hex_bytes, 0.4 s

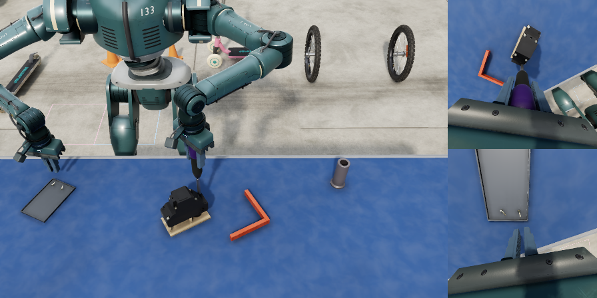R -565 984 868, 1 100 -1, -98 1 20, 9. L -85 812 746, 0 100 0, -68 0 73, 35. Base. Camera 1035, -1 72 69, 100 1 0

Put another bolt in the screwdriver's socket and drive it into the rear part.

83780C81E8038067F2E47800800800800800800FFF800800800
